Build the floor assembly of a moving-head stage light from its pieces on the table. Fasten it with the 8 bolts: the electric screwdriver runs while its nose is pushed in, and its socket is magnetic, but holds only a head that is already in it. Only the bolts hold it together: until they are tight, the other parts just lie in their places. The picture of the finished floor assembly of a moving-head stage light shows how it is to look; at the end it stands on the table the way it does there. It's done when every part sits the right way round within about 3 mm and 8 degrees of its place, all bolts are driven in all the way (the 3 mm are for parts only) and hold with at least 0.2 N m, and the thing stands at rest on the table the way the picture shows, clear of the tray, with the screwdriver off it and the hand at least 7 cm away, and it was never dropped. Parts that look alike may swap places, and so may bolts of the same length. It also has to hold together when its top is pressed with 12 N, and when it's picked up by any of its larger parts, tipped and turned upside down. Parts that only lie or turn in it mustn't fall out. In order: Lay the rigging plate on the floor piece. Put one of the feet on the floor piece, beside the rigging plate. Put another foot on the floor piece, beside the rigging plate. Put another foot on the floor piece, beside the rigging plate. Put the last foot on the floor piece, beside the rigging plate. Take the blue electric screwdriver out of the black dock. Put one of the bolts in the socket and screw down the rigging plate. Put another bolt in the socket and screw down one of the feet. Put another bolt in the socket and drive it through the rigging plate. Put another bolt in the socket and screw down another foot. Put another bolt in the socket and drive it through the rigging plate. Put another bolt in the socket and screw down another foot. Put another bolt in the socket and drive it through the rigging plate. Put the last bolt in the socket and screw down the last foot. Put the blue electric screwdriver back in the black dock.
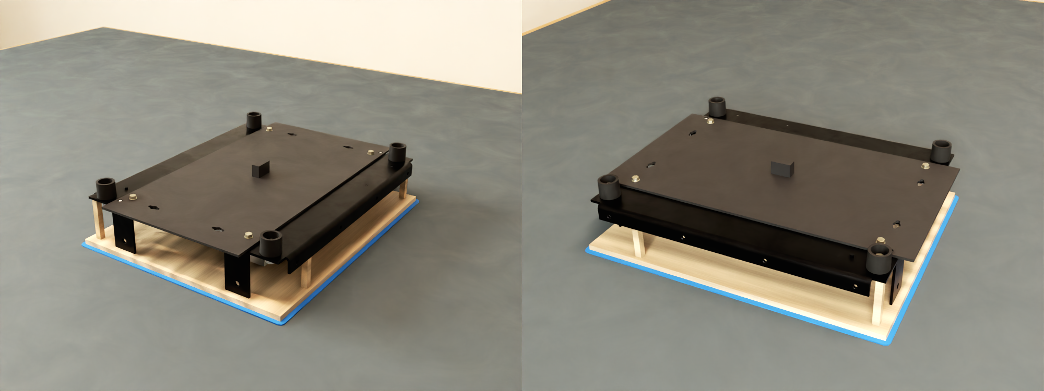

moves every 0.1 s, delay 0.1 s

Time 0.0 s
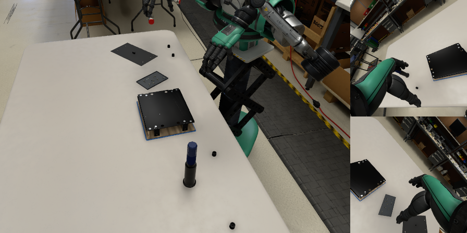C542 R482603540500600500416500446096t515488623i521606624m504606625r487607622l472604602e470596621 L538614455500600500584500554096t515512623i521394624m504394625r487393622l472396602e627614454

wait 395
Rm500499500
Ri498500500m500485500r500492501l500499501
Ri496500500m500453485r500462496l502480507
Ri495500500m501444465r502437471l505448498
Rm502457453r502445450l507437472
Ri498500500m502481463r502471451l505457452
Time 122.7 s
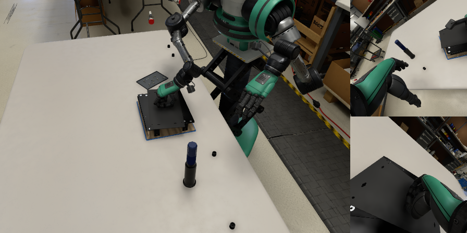C542 R488687475493600499401493486000t518538604i519557606m507545563r490543556l478541551e506640565 L567644432500600500578500563096t515512623i521394624m504394625r487393622l472396602e639650481

R498503503t501512494i502488494m500500502l500500501
R499501502t503519489i504482489e496497501
R499498502t502519488i503481487m499500500
R499496501t502520487m500500499l500500499e494494500
R499494500500499500500t503521487i503480486r500501499
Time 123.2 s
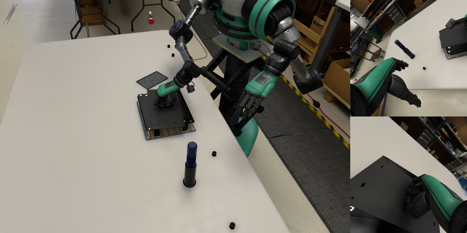C542 R488687476492600500401492487000t517538605i519557607m506545564r489542557l478541552e505639565 L567644432500600500578500563096t515512623i521394624m504394625r487393622l472396602e639650481

R499491500e492492500
R500487500500496500500t504521485i504480485
R500485501500494501500e488490504
R501482501500493500500
R500483501500493500500m500500499e487490505
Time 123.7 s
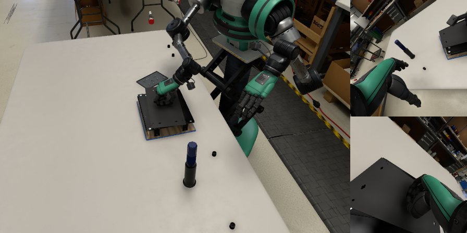C542 R487682476492600499402492480000t517538606i519557609m507545563r490543556l478541551e500635567 L567644432500600500578500563096t515512623i521394624m504394625r487393622l472396602e639650481

R500488500500495500500e489491503
R499492500500497500500
hold
hold
hold
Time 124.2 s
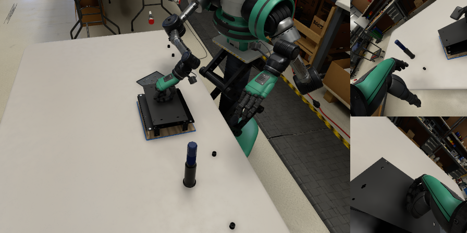C542 R487679476492600499404492474000t517538606i519557609m507545562r490543556l478541551e497633568 L567644432500600500578500563096t515512623i521394624m504394625r487393622l472396602e639651481

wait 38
Rt505521484
hold
hold
hold
hold
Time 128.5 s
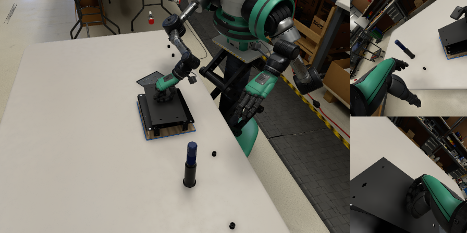C542 R487679476492600499404492474000t518538606i519557609m507545562r490543556l478541551e497633568 L567644432500600500578500563096t515512623i521394624m504394625r487393622l472396602e639651481

hold
hold
hold
hold
hold
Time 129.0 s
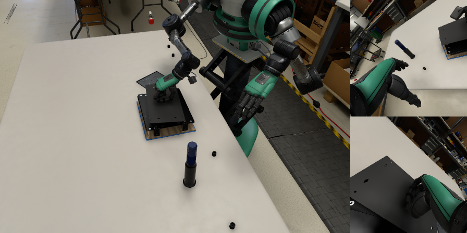C542 R487679476492600499404492474000t518538607i519556608m507545562r490543556l478541551e497633568 L567644432500600500578500563096t515512623i521394624m504394625r487393622l472396602e639651481

hold
hold
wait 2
Re499496500
hold
R501498500e498494499
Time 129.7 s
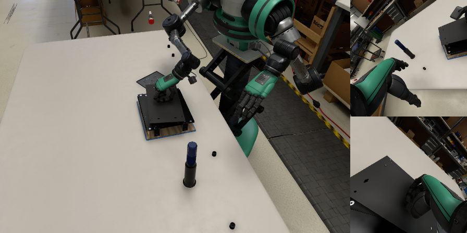C542 R487679476492600498404492474000t518538607i519556608m507545562r490543556l478541551e497632568 L567644432500600500578500563096t515512623i521394624m504394625r487393622l472396602e639650481

R501501501
R500502500e497495499
R500504500e497494499
R501504500t503521484
R502504500e499496499
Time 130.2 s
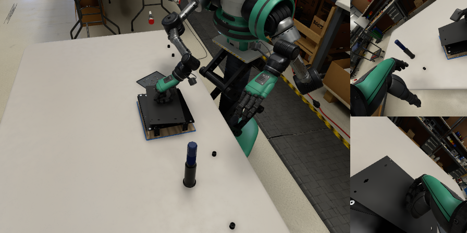C542 R487681476492600499404492474000t518538607i519556608m507545562r490543556l478541551e496630567 L567644432500600500578500563096t515512623i521394624m504394625r487393622l472396602e639650481

R502505500500499500500e499495498
R501504500
R501504500
R501502500
R501500500
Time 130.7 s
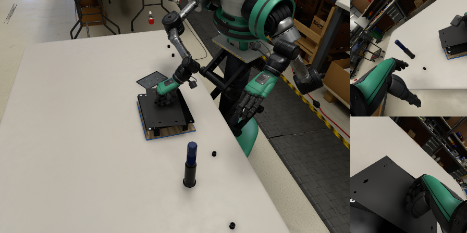C542 R488685476492600499404492474000t518538607i519556608m507545562r490543556l478541551e496630567 L567644432500600500578500563096t515512623i521394624m504394625r487393622l472396602e639650481

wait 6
R500498501
hold
hold
hold
hold
